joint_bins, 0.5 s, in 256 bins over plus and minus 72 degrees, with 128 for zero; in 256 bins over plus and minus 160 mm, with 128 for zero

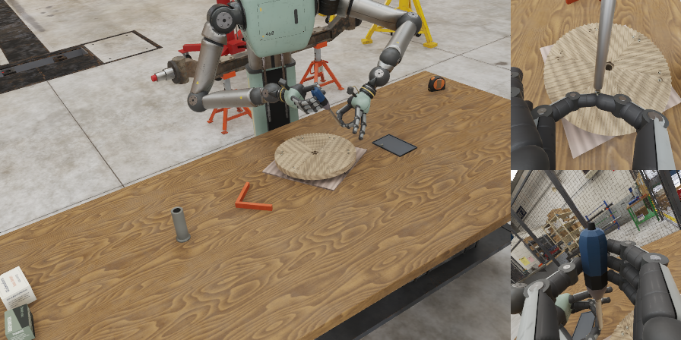R joints 7 31 -46 123 21 -15 140, 564 -16 1036, 86 49 15, 50 -71 -50, 25, tips 0 -23 145, 23 20 147, 0 19 146, -23 19 146. L joints 61 54 -77 105 -39 7 148, 548 78 890, 20 -75 -63, -97 -26 0, 0, tips 0 8 128, 23 -92 138, 0 -4 130, -23 -91 138. Torso joints 722. Base. Camera 2112 -591 1801, -83 17 -53, 27 96 -11

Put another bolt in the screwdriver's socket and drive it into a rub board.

128 128 128 128 128 128 128 20 128 128 128 128 128 128 128 128 128 128 128 128 129 127 129 129 126 127 130 0 128 128 128 128 130 129 128 128 128 128 130 129 128 128 128 128
